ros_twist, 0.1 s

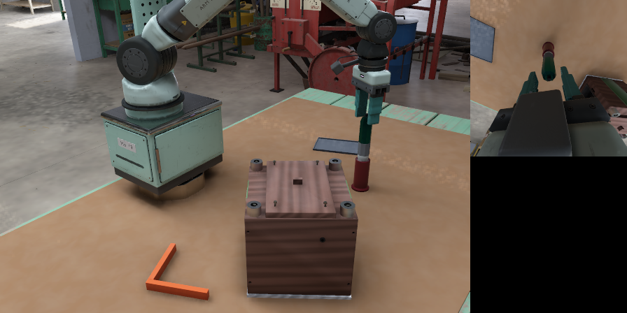R 441 302 215, 0 0 -100, 85 -53 0, 48. Camera 890 -694 634, -61 66 -45, 75 66 -4

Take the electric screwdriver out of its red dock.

twist: {linear: {x: 0.001, y: -0.001, z: -0.144}, angular: {x: 0.00, y: 0.00, z: 0.00}}
gripper: {position: 0.048}
